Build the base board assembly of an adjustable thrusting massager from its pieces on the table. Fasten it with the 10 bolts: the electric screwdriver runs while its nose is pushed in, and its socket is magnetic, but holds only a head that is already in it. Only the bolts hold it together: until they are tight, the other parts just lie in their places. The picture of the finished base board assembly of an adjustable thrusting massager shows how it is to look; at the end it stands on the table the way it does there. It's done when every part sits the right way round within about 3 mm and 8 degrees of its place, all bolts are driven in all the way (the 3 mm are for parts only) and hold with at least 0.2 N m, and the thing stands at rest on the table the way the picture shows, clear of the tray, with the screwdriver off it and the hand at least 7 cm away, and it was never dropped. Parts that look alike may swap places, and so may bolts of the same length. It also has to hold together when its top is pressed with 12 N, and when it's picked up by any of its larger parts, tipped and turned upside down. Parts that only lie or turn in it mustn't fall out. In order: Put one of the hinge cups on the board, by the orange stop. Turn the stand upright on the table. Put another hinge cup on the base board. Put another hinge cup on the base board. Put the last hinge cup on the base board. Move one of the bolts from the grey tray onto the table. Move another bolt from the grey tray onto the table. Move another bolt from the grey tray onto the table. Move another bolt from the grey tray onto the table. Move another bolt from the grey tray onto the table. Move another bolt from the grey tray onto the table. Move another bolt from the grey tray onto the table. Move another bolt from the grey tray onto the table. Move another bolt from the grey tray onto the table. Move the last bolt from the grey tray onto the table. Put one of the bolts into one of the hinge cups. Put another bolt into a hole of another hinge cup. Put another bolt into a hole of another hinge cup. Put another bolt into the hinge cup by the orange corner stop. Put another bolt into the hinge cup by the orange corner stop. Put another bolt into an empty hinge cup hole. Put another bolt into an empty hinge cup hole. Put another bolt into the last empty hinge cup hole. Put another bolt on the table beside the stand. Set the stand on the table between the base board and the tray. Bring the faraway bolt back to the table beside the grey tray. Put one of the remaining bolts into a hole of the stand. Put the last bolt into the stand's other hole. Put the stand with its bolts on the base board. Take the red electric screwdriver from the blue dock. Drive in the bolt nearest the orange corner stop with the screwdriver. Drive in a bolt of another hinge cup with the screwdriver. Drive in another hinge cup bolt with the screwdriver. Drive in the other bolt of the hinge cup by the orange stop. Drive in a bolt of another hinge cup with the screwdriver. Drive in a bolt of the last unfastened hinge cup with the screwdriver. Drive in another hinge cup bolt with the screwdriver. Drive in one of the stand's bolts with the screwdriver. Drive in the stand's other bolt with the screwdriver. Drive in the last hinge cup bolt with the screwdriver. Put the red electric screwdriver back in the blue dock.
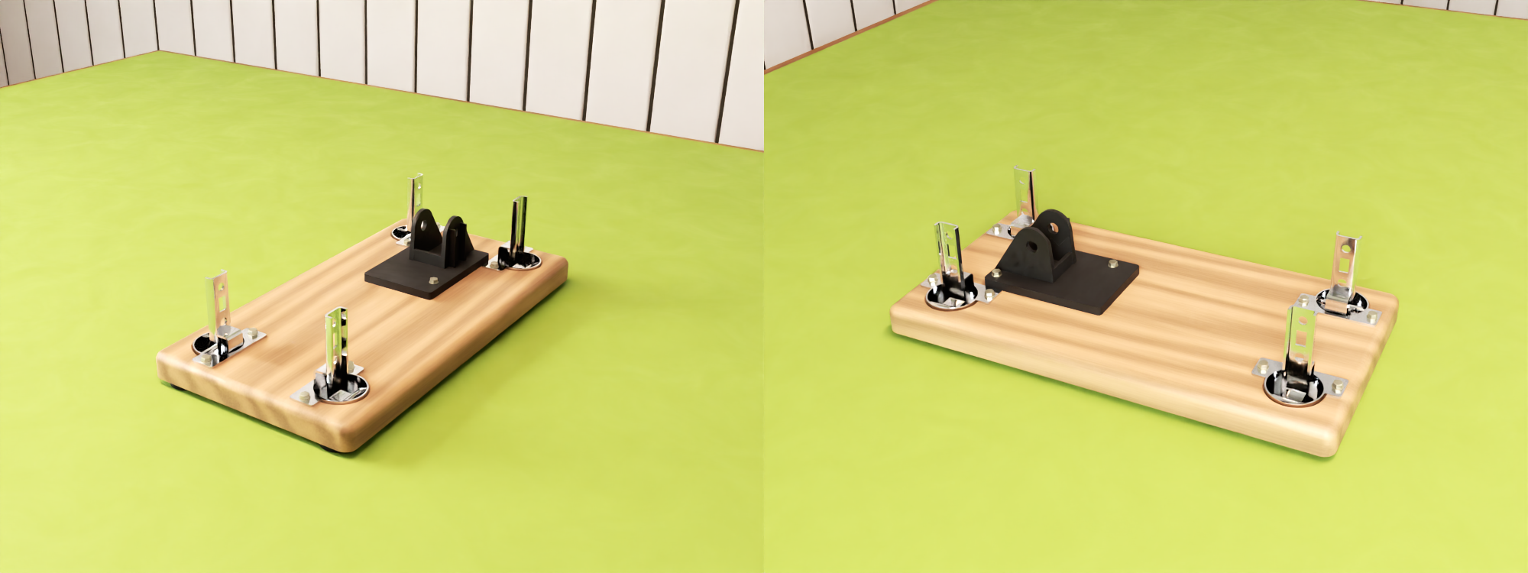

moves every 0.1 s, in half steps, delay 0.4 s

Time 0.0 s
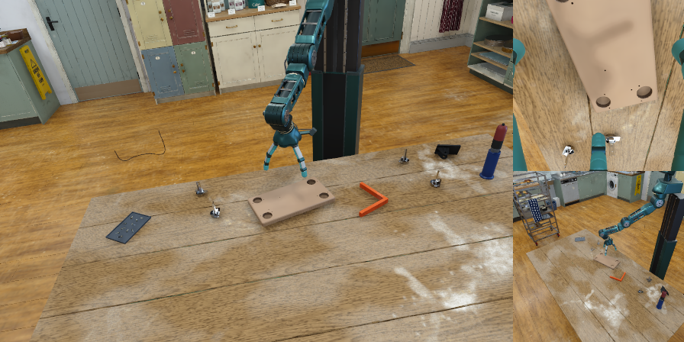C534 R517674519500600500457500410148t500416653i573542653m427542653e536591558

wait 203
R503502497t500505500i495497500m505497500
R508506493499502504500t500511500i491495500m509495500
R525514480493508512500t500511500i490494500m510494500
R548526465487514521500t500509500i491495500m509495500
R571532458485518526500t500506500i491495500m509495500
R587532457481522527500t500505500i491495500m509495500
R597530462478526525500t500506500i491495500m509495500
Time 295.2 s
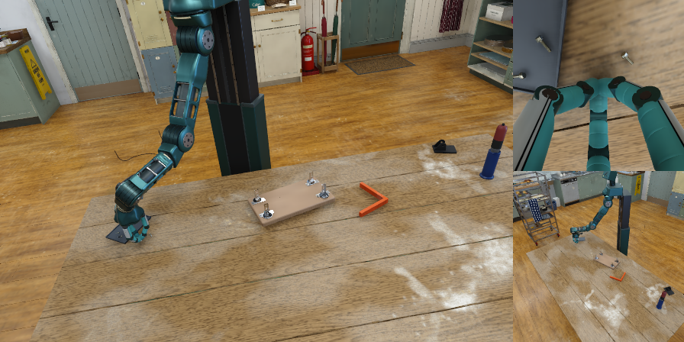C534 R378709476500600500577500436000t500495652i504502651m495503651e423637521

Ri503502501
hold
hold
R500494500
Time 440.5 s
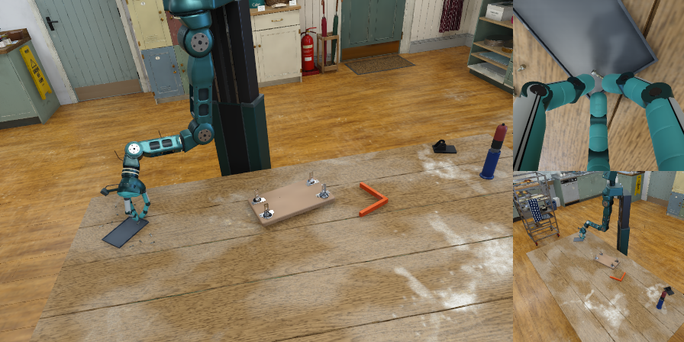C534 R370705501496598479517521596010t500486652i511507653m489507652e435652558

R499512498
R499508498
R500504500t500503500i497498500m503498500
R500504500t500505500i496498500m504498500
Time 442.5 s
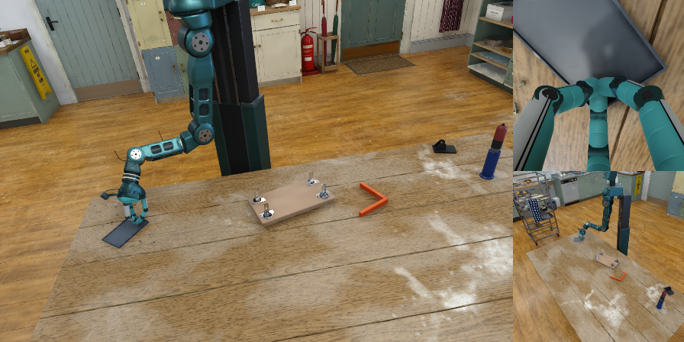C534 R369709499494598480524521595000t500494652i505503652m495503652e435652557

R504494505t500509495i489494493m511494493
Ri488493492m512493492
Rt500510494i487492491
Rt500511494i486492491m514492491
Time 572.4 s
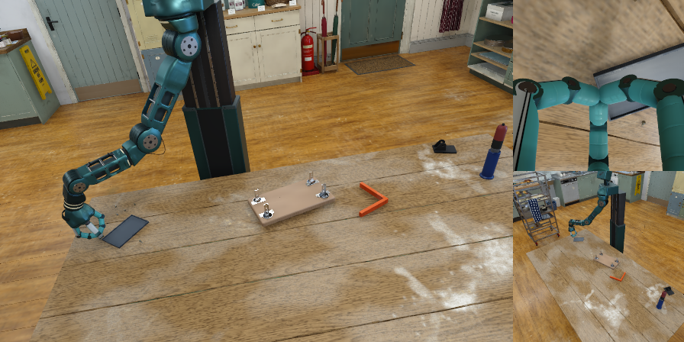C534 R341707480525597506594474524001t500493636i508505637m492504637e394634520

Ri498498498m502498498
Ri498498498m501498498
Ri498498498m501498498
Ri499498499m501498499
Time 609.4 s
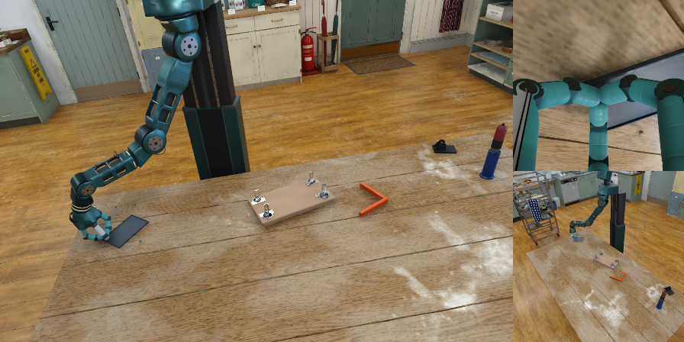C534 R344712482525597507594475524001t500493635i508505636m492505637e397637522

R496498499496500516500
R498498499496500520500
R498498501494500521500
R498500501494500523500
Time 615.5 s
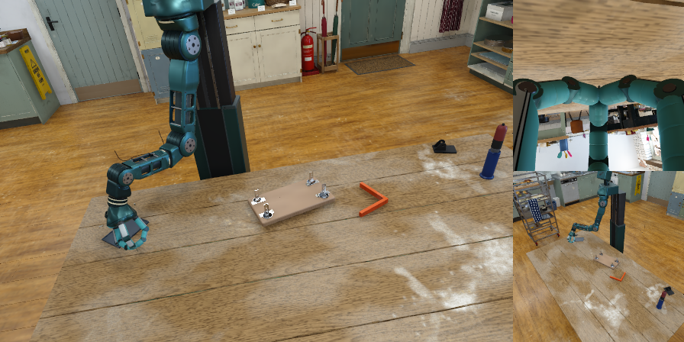C534 R390695448536577447588454493000t500492636i508504636m492504636e421648532

R578482487494518475500
R579484491496520474500
R579482493497520476500
R577482493499518475500
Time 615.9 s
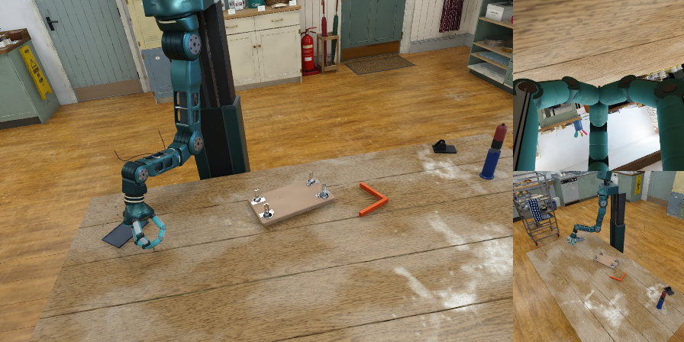C534 R406690443540565436577438485000t500492636i508504636m492504636e427650536

R576484496499518475500
R575486498501520475500
R577486500503520474500
R580486501505520474500
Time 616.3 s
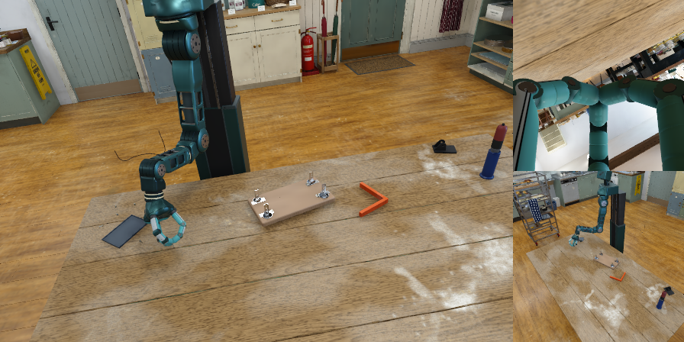C534 R424686441541556428562425476000t500492636i508504636m492504636e431651540

R580488501505520474500
R580492503507520475500
R581496507510520476500
R578498510510520476500
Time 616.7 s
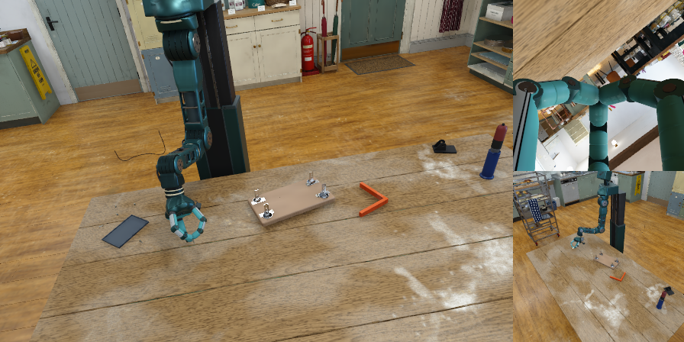C534 R441683441539549422542415467000t500492636i508504636m492504636e435652544

R576500510510520478500
R579500512512520478500
R579500512514520479500
R577504514517520480500
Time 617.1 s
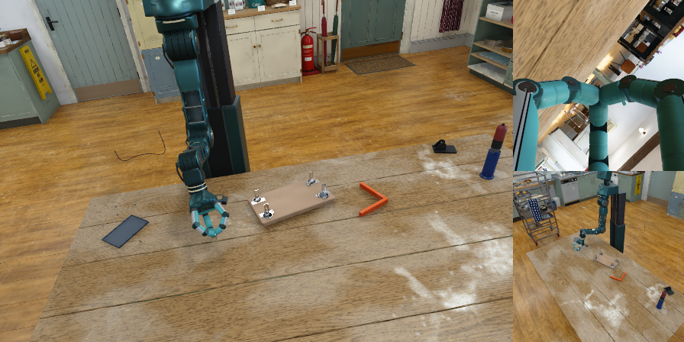C534 R458681441535547419520412457000t500492636i508504636m492504636e437652545

R576506517517520480500m501499499
R575506521518520482500m501499499
R575506527520520483500m501499499
R574508530520520483500m501499499
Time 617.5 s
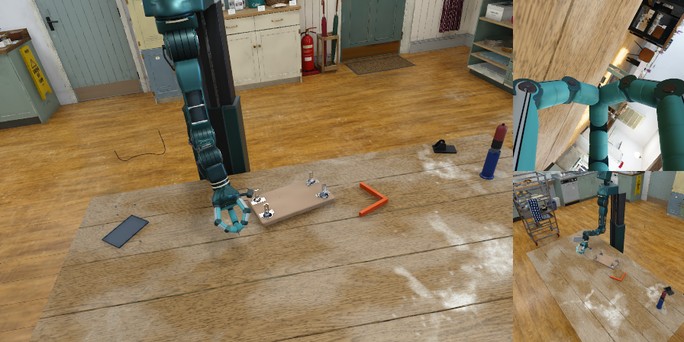C534 R475681444530550419498415447000t500492636i508504636m492504636e439652544

R573512532521520485500m501499499
R573510534521520487500m501499499
R571512535524520489500m501499499
R570512537524518489500m501499499
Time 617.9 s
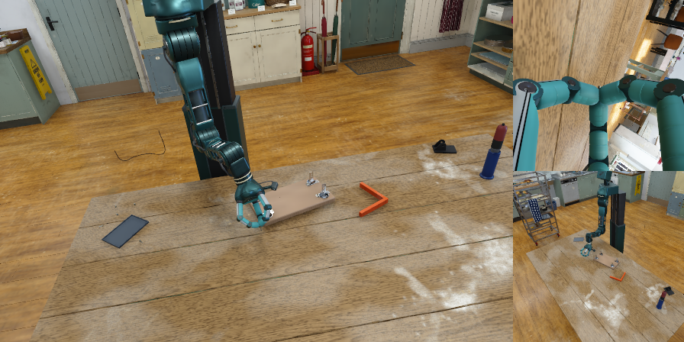C534 R492683449524557422479424438000t500492636i508504636m492504636e443651541

R570512539524518491500m501499499
R567512540525518492500m501499499
R565512541525518492500m501499499
R563512543525518494500m501499499
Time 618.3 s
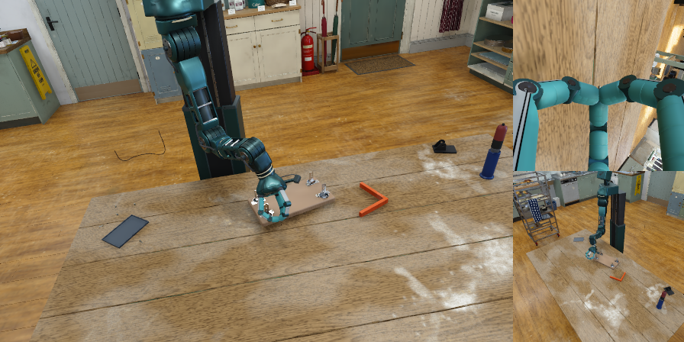C534 R507686457518568429462438431000t500492636i508504636m492504636e449650537

R565510547526518496500i498499498m501499499
R562510552527518498500
R556508554527518500500
R553506557528518502500i498499499m501499499
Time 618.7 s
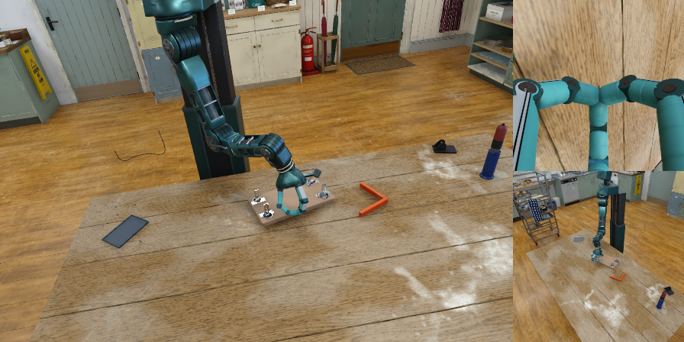C534 R522689467512579440449453428000t500492636i508504636m492504636e457647533

R552504560528518502500m502499499
R548502563528518504500
R544498564529518506500
R541496565528518508500
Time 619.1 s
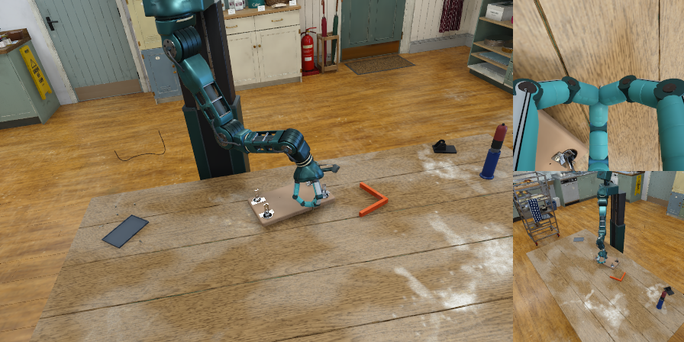C534 R535692479505590456438468428000t500492636i507504635m492504636e467643530

R536498564526516509500
R531498562524514510500
R526498557522514510500
R521498554520512511500
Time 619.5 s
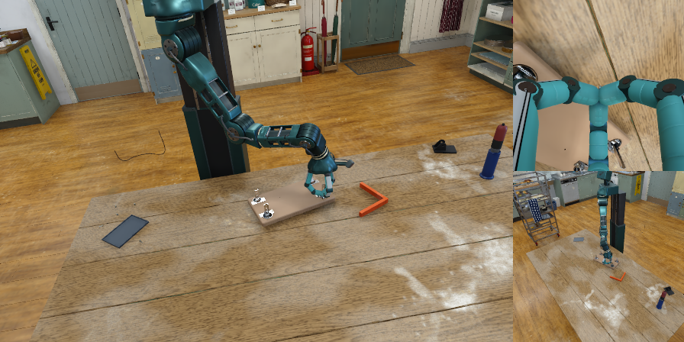C534 R545692493496597476429480432000t500492636i507504636m492504636e477638529

R518500551519512509500
R512504540515510508500
R507510531511506507500
R505522517
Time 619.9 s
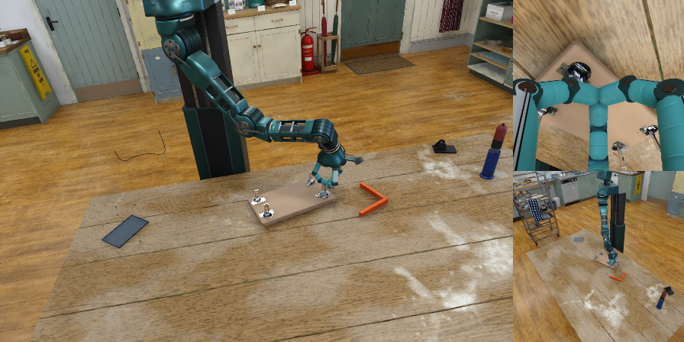C534 R551692507486599494423485438000t500492636i507504636m492504636e485632529

R502534506502502501500
R498540501
R498540499
R498530499
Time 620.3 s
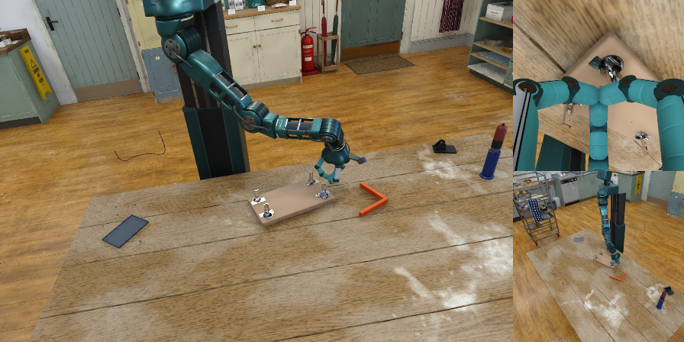C534 R553694516480598504421486441000t500492636i507504636m492504636e491629529

R499516498
R502506499
hold
R500500500
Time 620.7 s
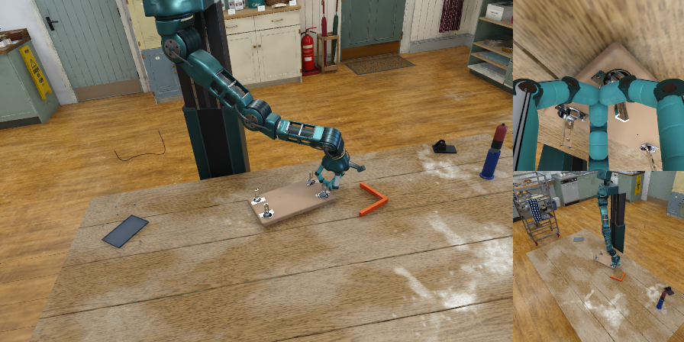C534 R553702516479598505420486441000t500492636i507504636m492504636e492627528

hold
hold
hold
hold
hold
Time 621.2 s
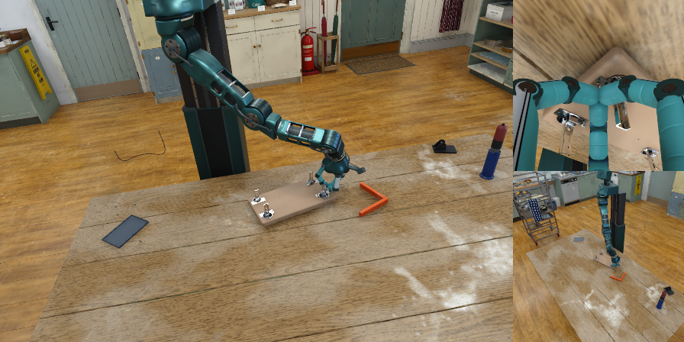C534 R553703516480598505420487441000t500492636i507504636m492504636e493626528

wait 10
R500500500
R502504499
R502506501
R502506501
R501506502
R499504502
hold
R496502501
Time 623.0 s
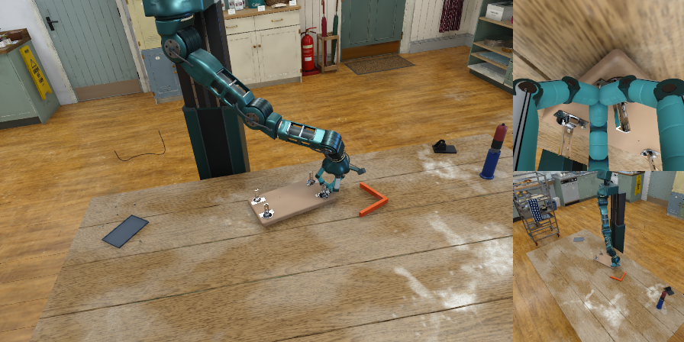C534 R554704516480598505420487441000t500492636i507504636m492504636e494625528

R498504501
R498504501
Rt500502499
hold
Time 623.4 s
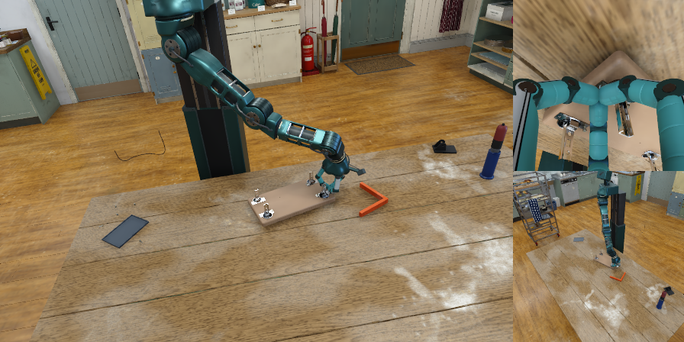C534 R554705516480598505420487441000t500492636i507504636m492504636e494625528

R500502500
hold
hold
R500500500
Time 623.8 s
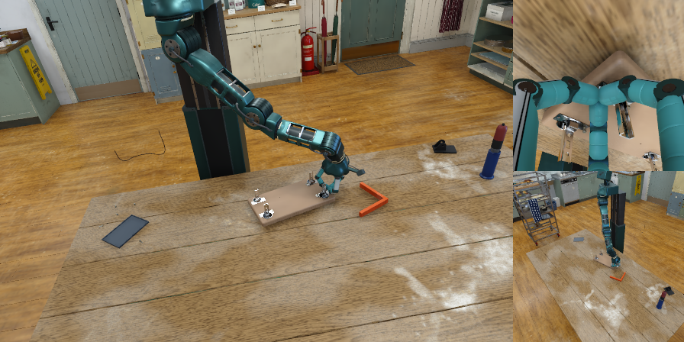C534 R553706516480598505420487441000t500492636i507504636m492504636e494625528

hold
hold
hold
hold
